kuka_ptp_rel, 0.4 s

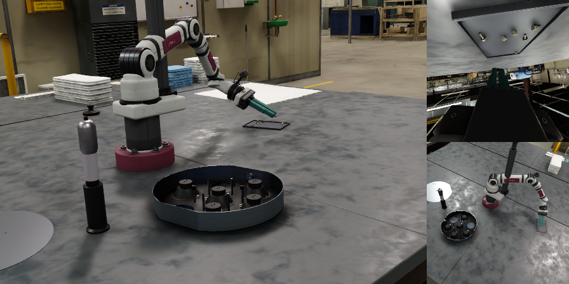R joints -113 70 71 -95 83 -52, 12 535 53, 83 33 -45, -26 94 21, 5. Camera 1169 -741 435, -73 63 -27, 66 75 -5

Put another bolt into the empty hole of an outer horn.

PTP_REL {A1 5.53, A2 -11.08, A3 15.51, A4 8.13, A5 -8.43, A6 29.42}
GRIP(4.6)
